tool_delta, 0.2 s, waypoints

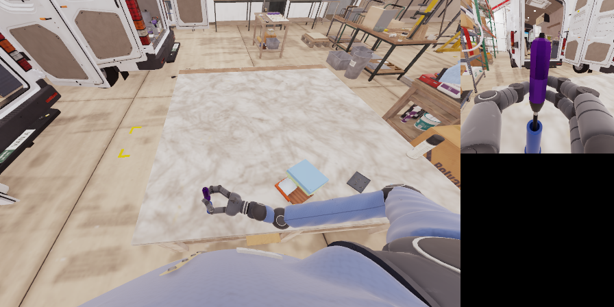R -117 739 310, -95 7 30, 31 0 95, 24, tips 0 -23 176, 15 23 178, -15 23 177. Base. Head -4 51. Camera 947, 0 78 62, 100 0 0

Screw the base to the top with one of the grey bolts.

R569503486499500500485t500528487i500476491m500477491 B500500500
